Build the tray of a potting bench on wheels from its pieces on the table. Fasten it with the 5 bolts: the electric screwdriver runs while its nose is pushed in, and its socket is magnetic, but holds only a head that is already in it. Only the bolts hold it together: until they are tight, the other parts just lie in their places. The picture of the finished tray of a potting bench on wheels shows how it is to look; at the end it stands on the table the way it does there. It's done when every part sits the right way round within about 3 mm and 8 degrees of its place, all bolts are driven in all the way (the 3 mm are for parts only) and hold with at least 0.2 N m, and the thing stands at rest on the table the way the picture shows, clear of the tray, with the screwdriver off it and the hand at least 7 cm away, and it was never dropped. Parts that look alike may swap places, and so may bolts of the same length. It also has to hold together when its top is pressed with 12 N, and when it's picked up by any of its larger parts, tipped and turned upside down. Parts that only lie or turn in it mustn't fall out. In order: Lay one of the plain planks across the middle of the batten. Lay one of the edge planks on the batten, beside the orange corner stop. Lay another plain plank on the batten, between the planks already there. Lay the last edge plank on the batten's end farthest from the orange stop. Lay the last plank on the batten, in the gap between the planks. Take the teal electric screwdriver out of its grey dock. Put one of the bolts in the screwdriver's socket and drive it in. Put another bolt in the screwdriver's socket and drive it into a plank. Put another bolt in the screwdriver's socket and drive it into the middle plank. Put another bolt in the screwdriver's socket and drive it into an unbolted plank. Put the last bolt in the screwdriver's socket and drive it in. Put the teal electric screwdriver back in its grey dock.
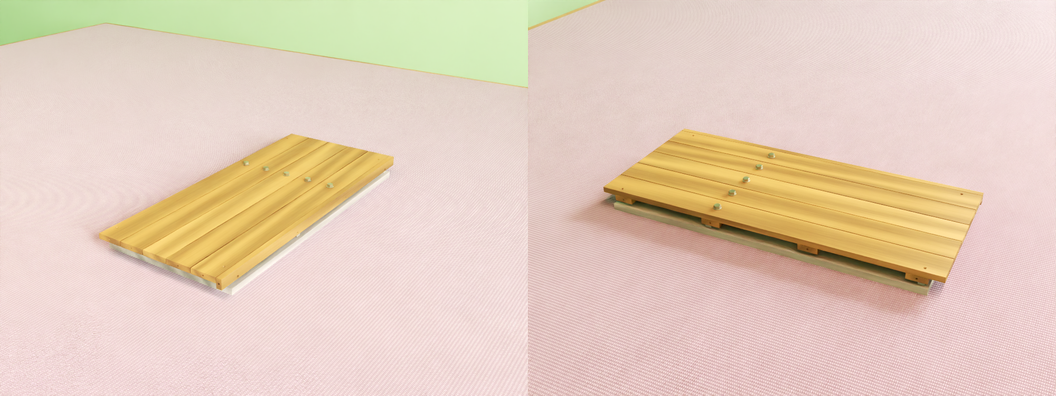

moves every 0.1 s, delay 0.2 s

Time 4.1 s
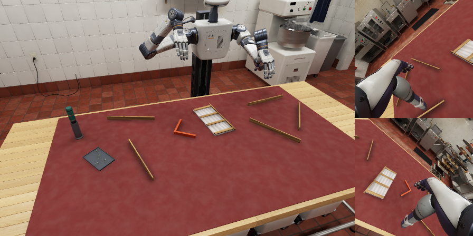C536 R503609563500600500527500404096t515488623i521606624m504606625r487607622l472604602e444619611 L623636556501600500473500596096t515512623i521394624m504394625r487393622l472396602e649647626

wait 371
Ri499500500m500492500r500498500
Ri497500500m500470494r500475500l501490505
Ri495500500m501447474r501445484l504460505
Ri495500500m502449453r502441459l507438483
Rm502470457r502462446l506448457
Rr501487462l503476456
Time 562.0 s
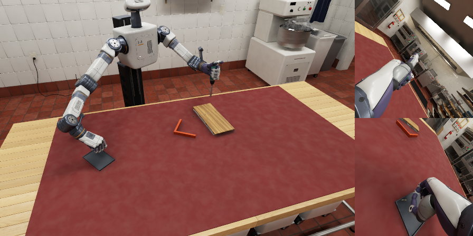C536 R391700451500600500600500495000t517539606i520550607m507545563r490543556l478542551e362642528 L543622524480495402402506520000t566405579i522455577m505458576r489461575l471455576e528658651

hold
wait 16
R500500501500501500500
R499502505500504500500
R499503510500505499500
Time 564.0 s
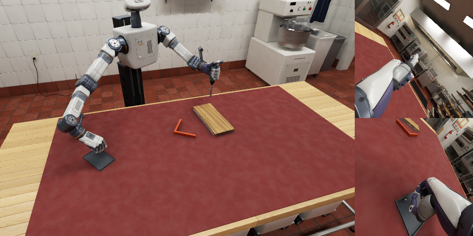C536 R391700451499600500600501495000t517539606i520550607m507545563r490543556l478542551e362642528 L543622524480495402402506520000t566405579i522455577m505458576r489461575l471455576e528658651

R500504512500504499500
R500504509
R500504505
R500504502
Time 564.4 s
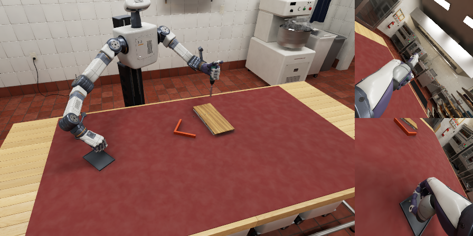C536 R391701454500600500599500490000t517539606i520550607m507545563r490543556l478542551e354644532 L543622524479495402402506520000t566405579i522455577m505458576r489461575l471455576e528658651

hold
R499502500
hold
hold
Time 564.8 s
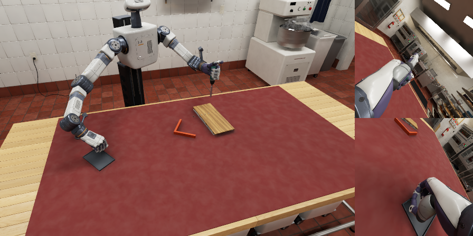C536 R391703456500600500599500489000t517539606i520550607m507545563r490543556l478542551e353645533 L543622524480495402402506520000t566405579i522455577m505458576r489461575l471455576e528658651

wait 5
R500501500
hold
R499501500
R497502499
R493502499
R492502499
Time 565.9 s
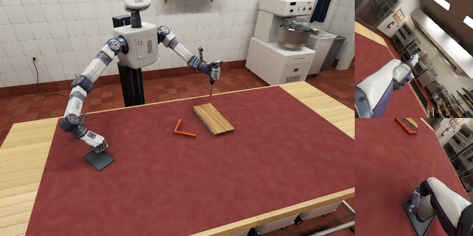C536 R391703455500600500599500490000t517539606i520550607m507545563r490543556l478542551e353645533 L543622524480495402402506520000t566405579i522455577m505458576r489461575l471455576e528658651

R490502499
R490501500
R490501501
R490502502
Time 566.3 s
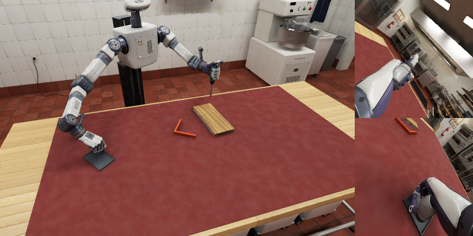C536 R388703455500600500599500490000t517539606i520550607m507545563r490543556l478542551e353645533 L543621524479495402402506520000t566405579i522455577m505458576r489461575l471455576e528658651

R490502502
R491502503
R492501504
hold
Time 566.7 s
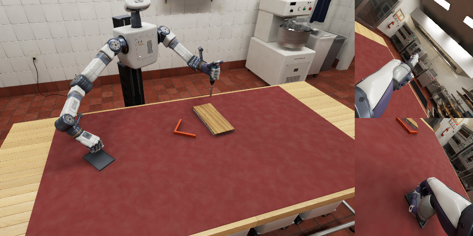C536 R384703455500600500599500489000t517539606i520550607m507545563r490543556l478542551e352644534 L543622524479495402402506520000t566405579i522455577m505458576r489461575l471455576e528658651

hold
hold
R499500500
Re507510502
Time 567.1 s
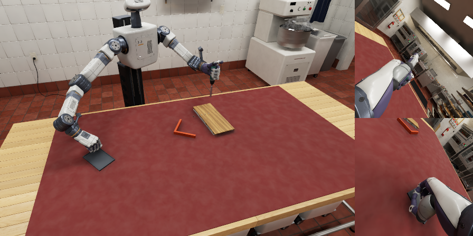C536 R382704456500600500599500490000t517539606i520550607m507545563r490543556l478542551e350644535 L543622524479495402402506520000t566405579i522455577m505458576r489461575l471455576e528658651

hold
R500499501
R500495499 L500500500
R502492497
